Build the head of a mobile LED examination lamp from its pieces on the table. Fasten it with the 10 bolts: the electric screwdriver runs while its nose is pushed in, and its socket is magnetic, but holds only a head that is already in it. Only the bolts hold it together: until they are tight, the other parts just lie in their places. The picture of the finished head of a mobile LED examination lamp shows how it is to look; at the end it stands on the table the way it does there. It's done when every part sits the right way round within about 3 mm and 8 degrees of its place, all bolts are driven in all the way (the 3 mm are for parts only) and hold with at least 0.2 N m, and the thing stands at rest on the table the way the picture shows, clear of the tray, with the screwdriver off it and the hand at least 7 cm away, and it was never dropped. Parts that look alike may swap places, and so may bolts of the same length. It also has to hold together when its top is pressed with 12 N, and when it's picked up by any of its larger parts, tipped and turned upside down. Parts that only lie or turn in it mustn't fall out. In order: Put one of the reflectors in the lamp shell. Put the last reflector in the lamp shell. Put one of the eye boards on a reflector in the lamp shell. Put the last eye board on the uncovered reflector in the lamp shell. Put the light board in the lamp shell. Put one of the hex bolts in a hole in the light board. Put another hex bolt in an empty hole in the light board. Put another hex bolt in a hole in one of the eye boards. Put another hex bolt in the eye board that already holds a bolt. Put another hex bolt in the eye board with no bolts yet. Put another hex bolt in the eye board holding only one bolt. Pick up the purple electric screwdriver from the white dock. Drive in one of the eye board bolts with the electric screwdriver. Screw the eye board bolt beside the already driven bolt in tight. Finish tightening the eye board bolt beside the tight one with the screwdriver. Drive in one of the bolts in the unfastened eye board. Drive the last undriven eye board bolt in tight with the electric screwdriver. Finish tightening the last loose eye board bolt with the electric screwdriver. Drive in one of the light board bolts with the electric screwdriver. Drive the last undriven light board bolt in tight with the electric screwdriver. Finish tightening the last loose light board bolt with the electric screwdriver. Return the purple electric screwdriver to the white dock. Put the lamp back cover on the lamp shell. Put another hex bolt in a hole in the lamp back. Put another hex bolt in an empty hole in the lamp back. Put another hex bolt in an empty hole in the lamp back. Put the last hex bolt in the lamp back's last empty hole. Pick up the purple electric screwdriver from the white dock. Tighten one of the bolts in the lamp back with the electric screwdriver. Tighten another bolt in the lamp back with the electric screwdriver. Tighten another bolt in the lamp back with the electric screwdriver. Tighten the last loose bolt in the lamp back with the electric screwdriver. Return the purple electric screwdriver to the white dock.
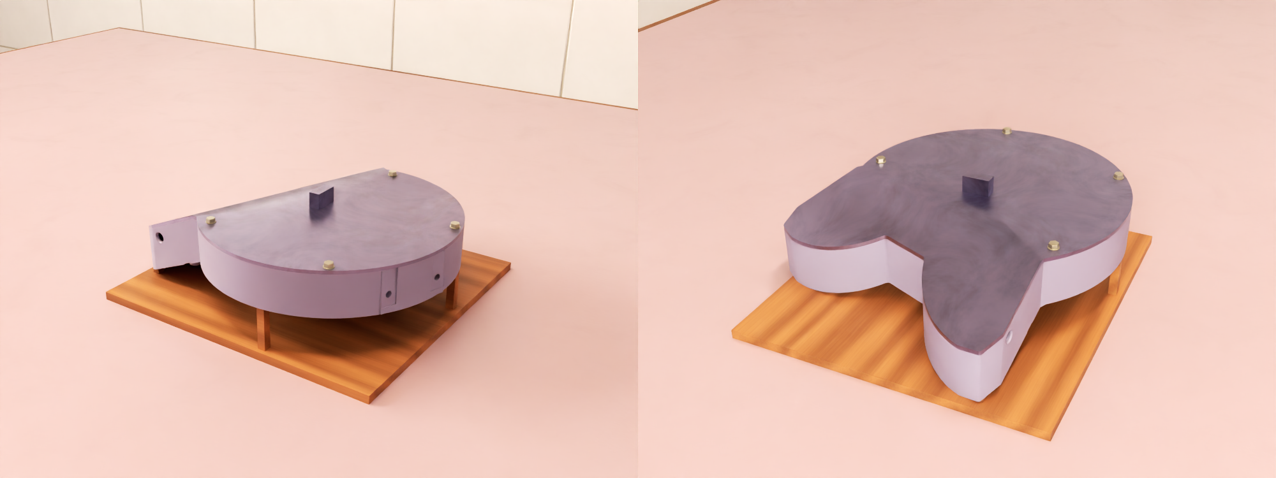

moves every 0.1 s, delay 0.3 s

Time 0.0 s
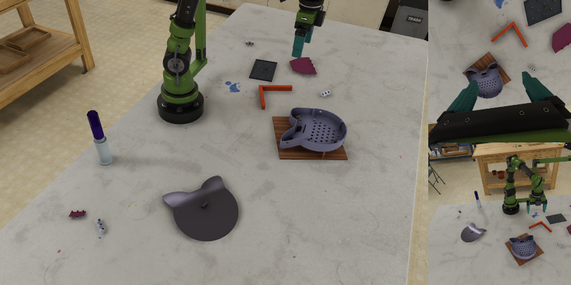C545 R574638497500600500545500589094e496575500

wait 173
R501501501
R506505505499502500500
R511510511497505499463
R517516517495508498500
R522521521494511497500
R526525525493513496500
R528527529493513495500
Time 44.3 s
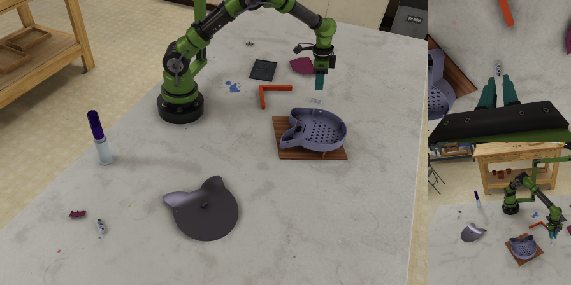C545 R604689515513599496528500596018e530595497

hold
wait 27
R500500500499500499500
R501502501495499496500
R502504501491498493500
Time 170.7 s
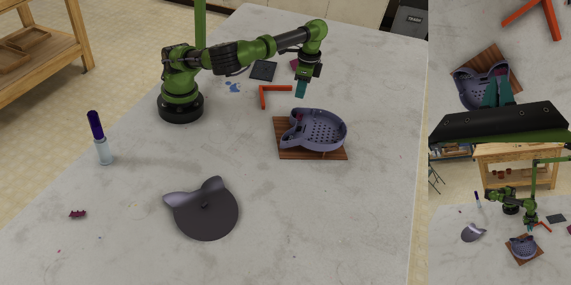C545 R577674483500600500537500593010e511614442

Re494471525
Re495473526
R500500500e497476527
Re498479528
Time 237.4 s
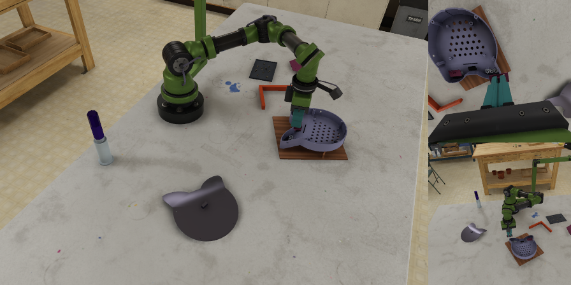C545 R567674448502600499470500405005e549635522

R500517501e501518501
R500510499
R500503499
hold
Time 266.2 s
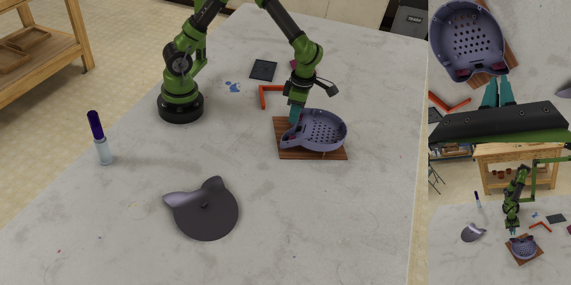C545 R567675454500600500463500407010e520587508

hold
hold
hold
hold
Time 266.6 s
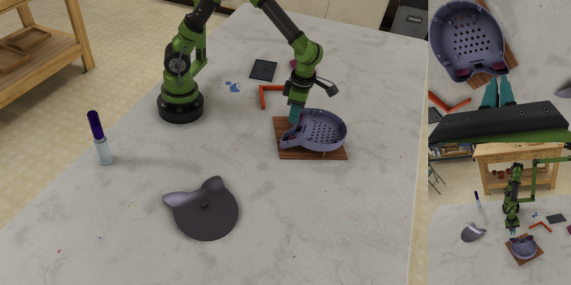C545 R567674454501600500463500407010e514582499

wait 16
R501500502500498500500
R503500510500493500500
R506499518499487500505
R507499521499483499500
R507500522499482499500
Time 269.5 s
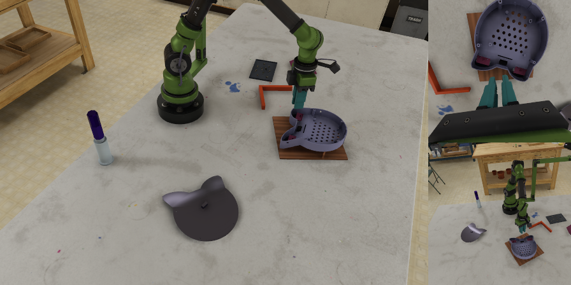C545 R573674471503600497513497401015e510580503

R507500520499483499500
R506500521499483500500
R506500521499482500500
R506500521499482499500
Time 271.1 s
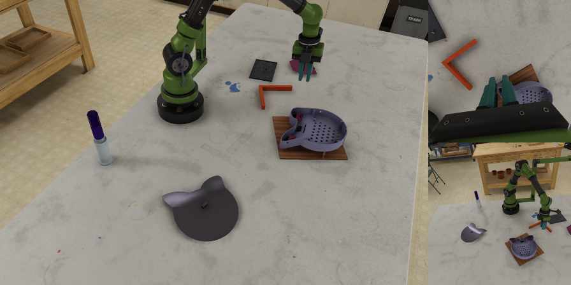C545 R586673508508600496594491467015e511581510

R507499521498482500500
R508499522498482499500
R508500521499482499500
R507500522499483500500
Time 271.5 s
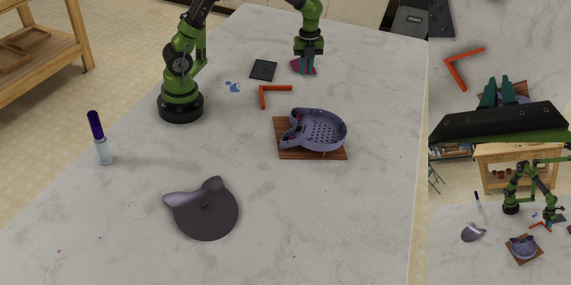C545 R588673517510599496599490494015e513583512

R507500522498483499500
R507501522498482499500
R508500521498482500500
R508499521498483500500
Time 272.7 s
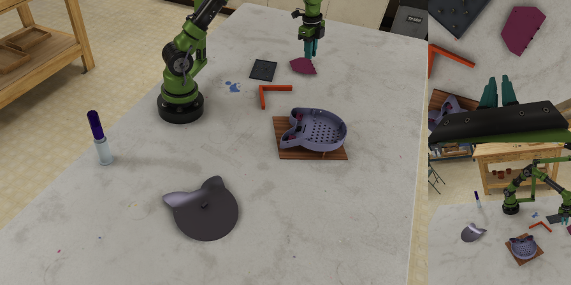C545 R599673545516599497572491569015e522590520

R506499521498483499500
R506499521498482499500
R508500521498482499500
R508502521497483499500
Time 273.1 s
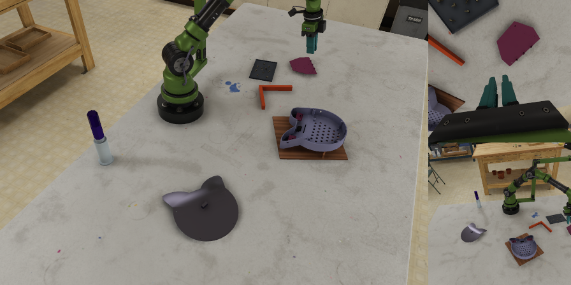C545 R602673555518598498551493586015e525594523

R508504521497483499500
R509506521498483499500
R510512521498483499500
R510519520498484499500
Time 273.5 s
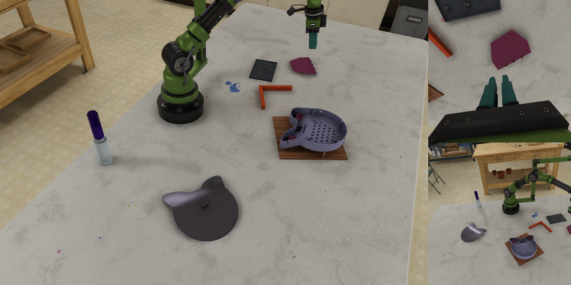C545 R605673564519598499526496597015e529599526

R509524513499489499500
R508525506500495499500
R506522503500498499500
R504516501
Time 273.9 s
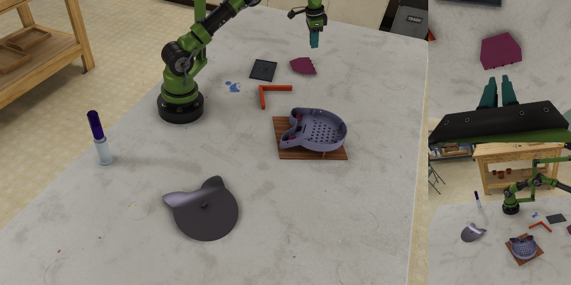C545 R609678573520598501500499600015e534608531

R502508500500500500500
hold
R500500500
hold
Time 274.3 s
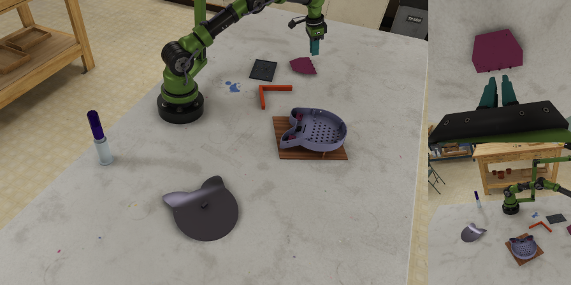C545 R612688575521598501495500600015e536614533

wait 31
R501507500
R502516501
R503521500
R502521500
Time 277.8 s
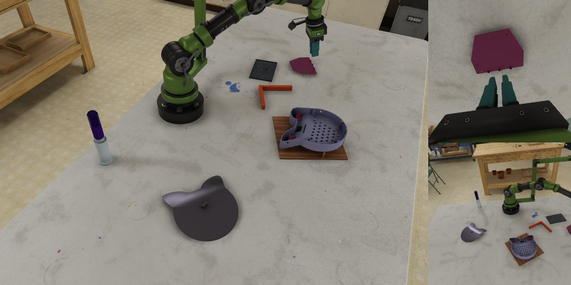C545 R612688575521598501495500600015e537614533

R502518500
R501514501
R501509501
R500506501
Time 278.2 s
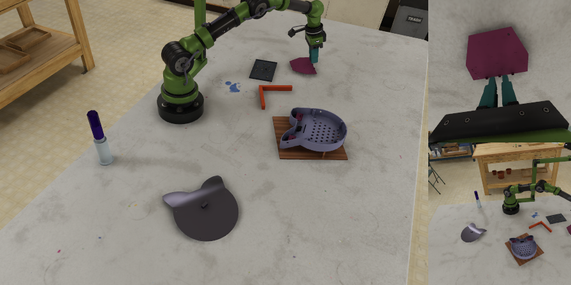C545 R613697575521598501495500600015e538618534

R500503501
R500503500
hold
hold
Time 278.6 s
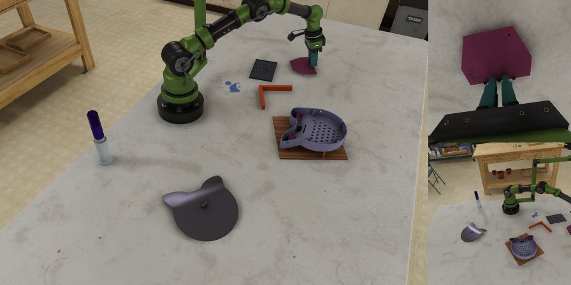C545 R613701576521598501495500600014e539621534

hold
R500503500
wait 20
R499501500
R499499500
hold
R500499500
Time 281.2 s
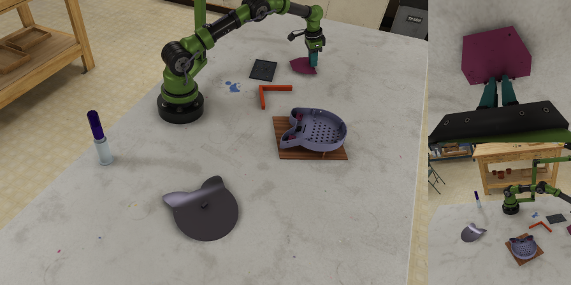C545 R613701576521598501495500600015e539621534

R500499500500500500485
hold
hold
hold
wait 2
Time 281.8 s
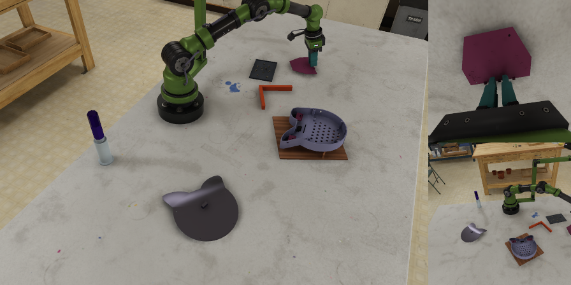C545 R613700576521598501495500600015e539621534

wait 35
R500499500
R500491500
R500482499500501500500
R500474494501505501500
R498471490501509501500
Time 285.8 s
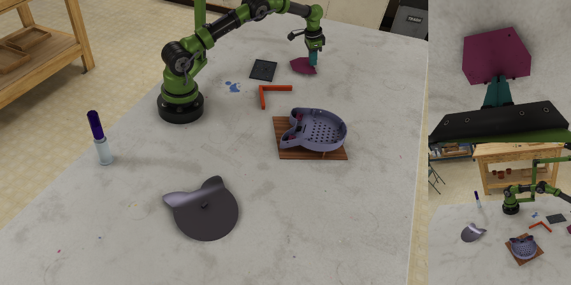C545 R613700576521598501495500600005e539620534

R496475485501514502500
R495483482502517502500
R496488480502517502500e497486487
R496492480502517502500
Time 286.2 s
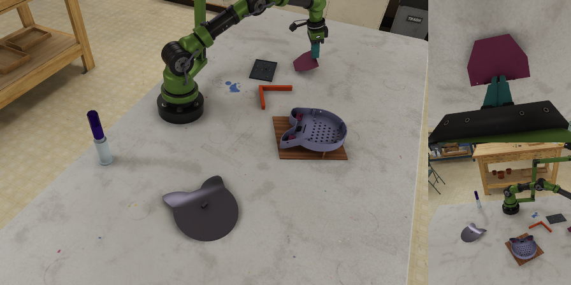C545 R613690573520598501502499600004e537615533

R495495480502518502500
R494496480502518502500
R495496481501518502500
R496497481501518502500
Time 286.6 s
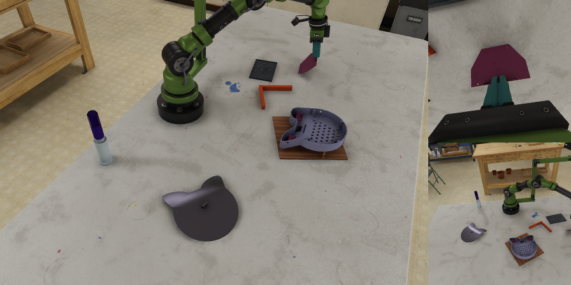C545 R610684564517599499531496595004e535608528

R495498481502517502500
R495497481502517502500
R496496480501518502500
R496496480501518502500
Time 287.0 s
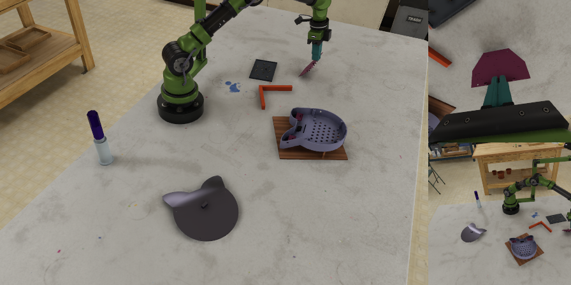C545 R608682555514599497556495583004e533604525

R496496481501518501500
R495496481501518501500
R495496480501517502500
R496497479501517502500
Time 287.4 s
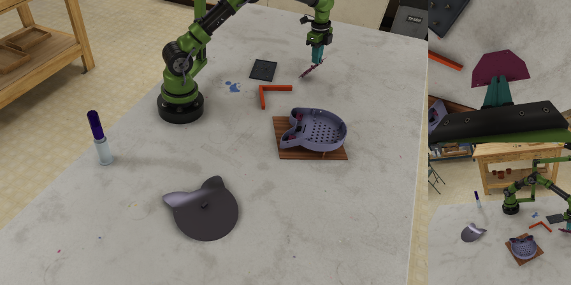C545 R606681547510599496576495564004e532600522

R496496480501518501500
R495496480501518501500
R495497481501517502500
R496497481501517502500
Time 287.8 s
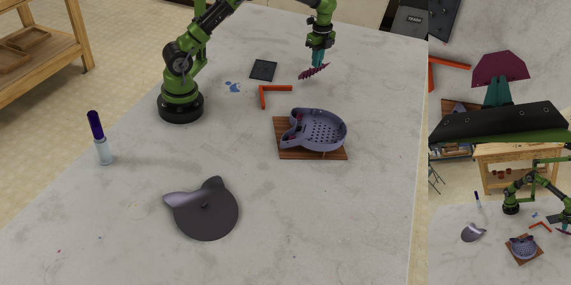C545 R604679539507600496589495544004e530597519

R495497480500518502500
R495497480500518501500
R496496481500518501500
R496496480500518502500
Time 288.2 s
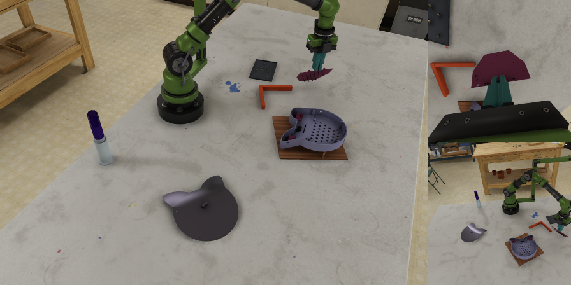C545 R602678529504600496599497515004e528595516

R495497480501518502500
R496497480501518501500
R496496481500517501500
R496497481500517502500
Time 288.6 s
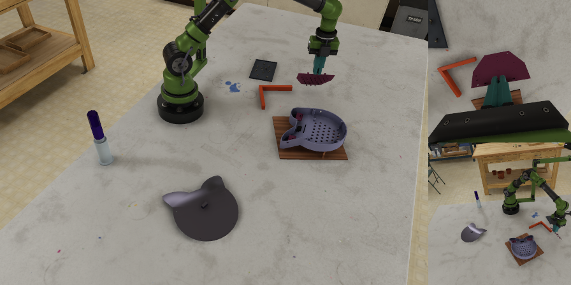C545 R600676522500600495600499491004e527593514

R495497481500518502500
R496497481499518501500
R496497481499517501500
R495497481500518502500
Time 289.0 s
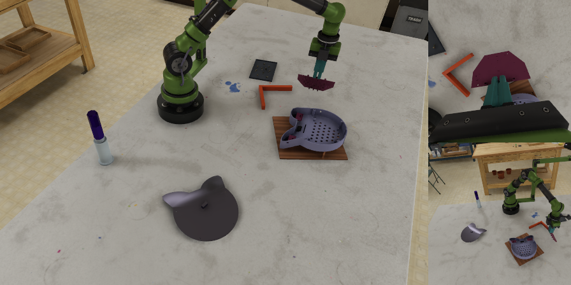C545 R598675512497600497592502461004e526592512

R495497480500518502500
R496497480500517502500
R496497480499517501500
R496497480499518501500
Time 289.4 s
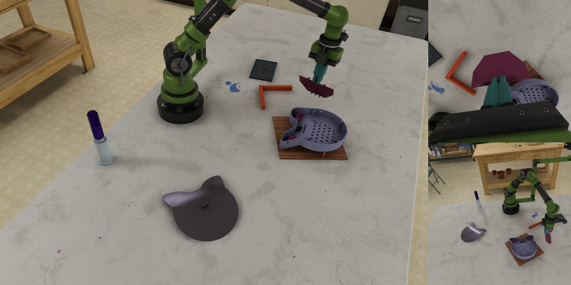C545 R596673503494600498578503437004e526591510

R496497481499518502500
R496497481500518502500
R496497480499518502500
R496496480499517502500
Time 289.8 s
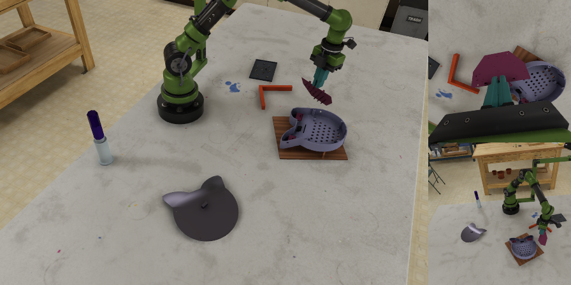C545 R594672496492600499561504421004e526591508

R496496480499517502500
R496497480499518502500
R496497479499518502500
R495496480499517502500
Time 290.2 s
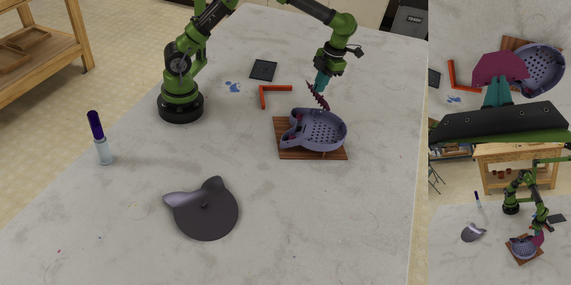C545 R592670486488599501534505406004e527592506

R495497480499517502500
R495498480498518502500
R495500481499518503500
R495502480499518503500
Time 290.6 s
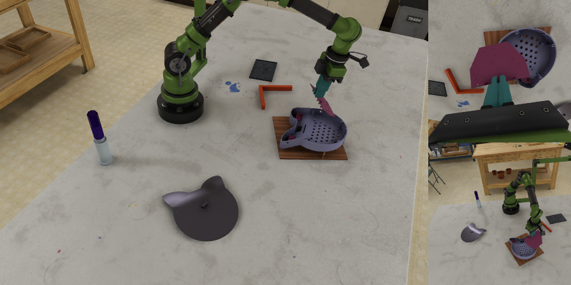C545 R590669477485599503507504400004e528593503

R495507481498517502500
R501499505500495499500
hold
hold
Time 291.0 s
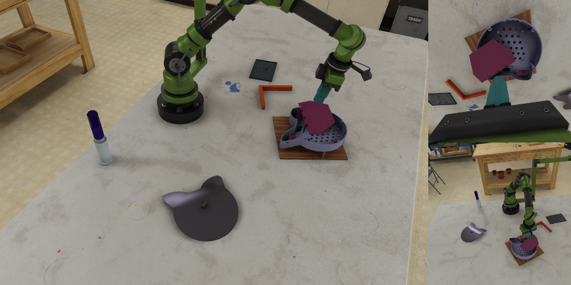C545 R588669468483598506479502402000e530595500

hold
hold
hold
hold
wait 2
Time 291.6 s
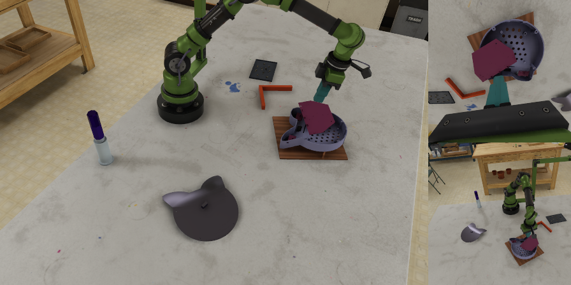C545 R588669471484599505487503401000e530594501

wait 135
R498501499503498497500
R494502498507494493515
R491502497509492491500
R490503496510491489500
R490503495510491488500
R490503496509491488500
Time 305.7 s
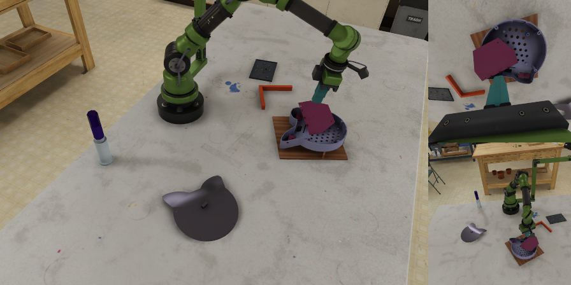C545 R586669470490599511493510401000e527592499

R492507498507492490500
R495514501505494492500
R498517503503497495500
R500517504502499498500
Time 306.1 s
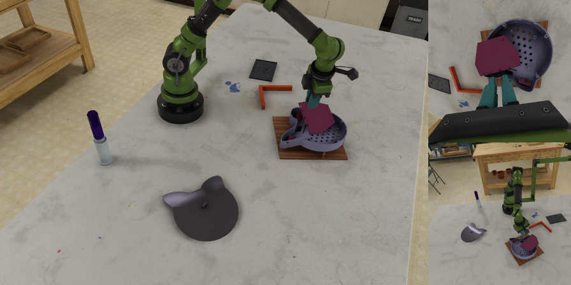C545 R582671468505597524510523403015e520586494

R501512503
R501505501500500500500
R500500500
hold
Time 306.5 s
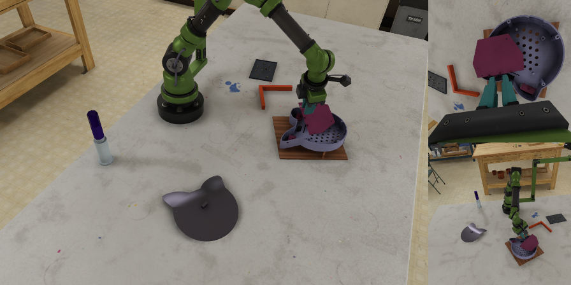C545 R581678470510595529516527405015e519586492

hold
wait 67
R501503501
R503509503
R505515506
